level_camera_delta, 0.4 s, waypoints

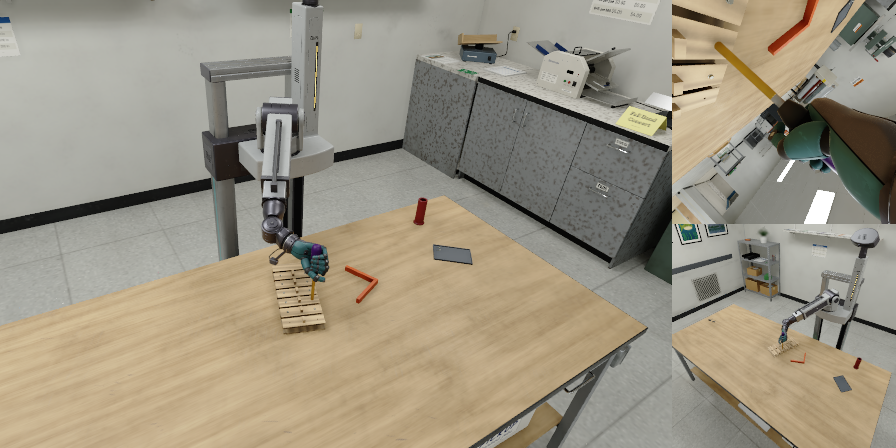R 15 887 1057, 34 10 -93, 90 25 36, 0, tips 36 64 102, 19 31 74, 5 29 74, -8 26 68, -20 28 66. Base. Camera 1815, 4 55 84, 100 -6 0

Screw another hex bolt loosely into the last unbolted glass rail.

R548504531475497539500t498502499i501498495m500500500r500501494l503501485 B500500500
